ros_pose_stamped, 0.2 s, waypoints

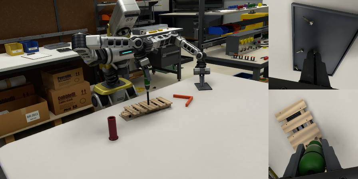R 396 -79 982, 12 24 -96, 91 -42 1, 31. L 349 485 781, 25 -24 -94, 69 72 0, 2. Base. Camera 1396 -961 1398, -74 58 -34, 63 77 -7
right_pose: {position: {x: 0.3965, y: -0.0792, z: 0.9818}, orientation: {x: -0.835, y: -0.533, z: -0.113, w: 0.069}}
right_gripper: {position: 0.0311}
left_pose: {position: {x: 0.3491, y: 0.4850, z: 0.7808}, orientation: {x: 0.366, y: 0.914, z: -0.067, w: 0.162}}
left_gripper: {position: 0.0018}
base: {forward: 0.0000, left: 0.0000, turn_left: 0.000}

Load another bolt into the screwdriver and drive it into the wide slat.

right_pose: {position: {x: 0.3963, y: -0.0793, z: 0.9826}, orientation: {x: -0.835, y: -0.533, z: -0.113, w: 0.069}}
right_gripper: {position: 0.0211}
left_pose: {position: {x: 0.3491, y: 0.4850, z: 0.7778}, orientation: {x: 0.366, y: 0.914, z: -0.066, w: 0.162}}
left_gripper: {position: 0.0158}
base: {forward: 0.0001, left: 0.0000, turn_left: 0.000}
